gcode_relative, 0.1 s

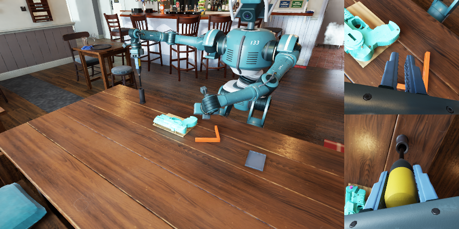R 340 -618 1040, 0 0 -100, -86 -50 -1, 37. L 488 -30 932, -61 -47 -64, -57 82 -5, 12. Base. Camera 1279 373 1443, -69 -52 -51, -59 80 -3

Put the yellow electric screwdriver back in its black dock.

T1 G91 G1 X0.1 Y0.1 Z-5.7 A0.0 B0.0 C0.0 S0.0
